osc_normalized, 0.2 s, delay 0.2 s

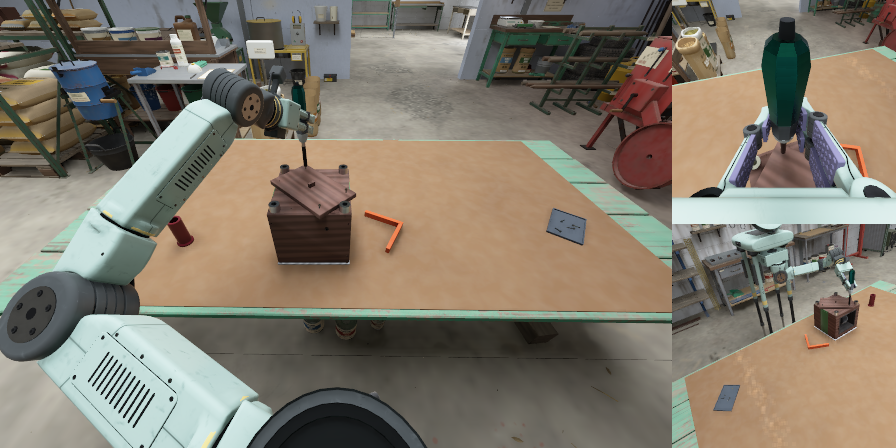R 872 89 329, 82 -31 -48, -35 -94 1, 28. Base. Head 0 43. Camera 239 0 575, 73 0 -68, 0 -100 0

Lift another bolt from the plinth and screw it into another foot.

[0.000, 0.000, -0.004, 0.000, 0.000, 0.000, 1.00, 0.000, 0.000, 0.000, 0.000, 0.000]
